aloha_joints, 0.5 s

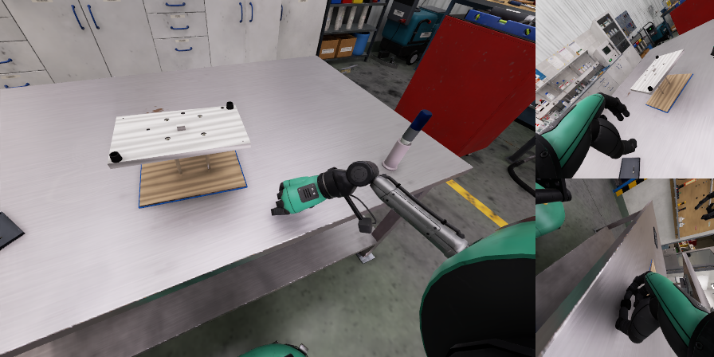R joints -6 46 4 118 77 -61 -90, 437 -252 -1, 51 0 -86, 0 100 0, 5, tips 17 33 106, 18 61 107, 6 44 63, -11 42 57, -22 42 52. L joints 20 36 24 131 70 -91 -12, 453 270 253, 28 -19 -94, -77 54 -34, 42, tips 15 -18 125, 24 -75 125, 6 -75 125, -10 -40 66, -21 -39 59. Torso joints 207. Base. Head -24 39. Camera 151 -35 493, 59 -32 -74, -40 -91 7
[0.354, 0.621, 0.416, 2.290, 1.228, -1.580, -0.204, 0.44, 0.015, -0.018, 0.125, 0.024, -0.075, 0.125, 0.006, -0.075, 0.125, -0.010, -0.040, 0.066, -0.021, -0.039, 0.059, -0.108, 0.801, 0.071, 2.053, 1.345, -1.069, -1.570, 0.05, 0.017, 0.033, 0.106, 0.018, 0.061, 0.107, 0.006, 0.044, 0.063, -0.011, 0.042, 0.057, -0.022, 0.042, 0.052, 0.207, 0.000, 0.000, 0.000, -0.423, 0.681]

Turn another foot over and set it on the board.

[0.493, 0.645, 0.252, 2.244, 1.131, -1.623, 0.135, 0.45, 0.015, -0.018, 0.124, 0.024, -0.075, 0.125, 0.006, -0.075, 0.125, -0.010, -0.041, 0.066, -0.021, -0.039, 0.058, 0.059, 0.869, 0.081, 2.119, 1.407, -1.227, -1.190, 0.00, 0.018, 0.035, 0.105, 0.019, 0.057, 0.106, 0.006, 0.044, 0.064, -0.011, 0.042, 0.057, -0.021, 0.041, 0.053, 0.207, 0.000, 0.000, 0.000, -0.423, 0.681]
